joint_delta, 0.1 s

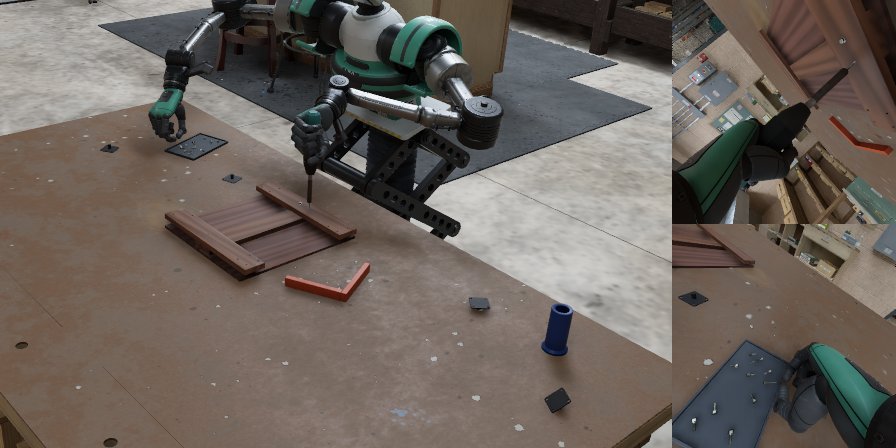R joints 91 72 -88 108 84 -42 20, 552 -231 773, -9 21 -97, 94 35 -1, 0, tips 18 36 106, 18 57 108, 7 43 74, -10 40 66, -21 39 60. L joints 72 69 -60 131 5 -89 -14, 562 357 950, 40 91 -13, -87 42 26, 0, tips 37 -65 102, 19 -35 73, 5 -33 72, -9 -28 69, -21 -28 68. Torso joints 140. Base. Camera 1719 1680 1714, -60 -65 -47, -75 65 5

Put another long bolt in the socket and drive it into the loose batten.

R500501500500500500500500t500501500i500499500m500500500r500500500l500500500 L501498502500505499501500t497493496i501492480m500491482r498487479l498489479 B500500500
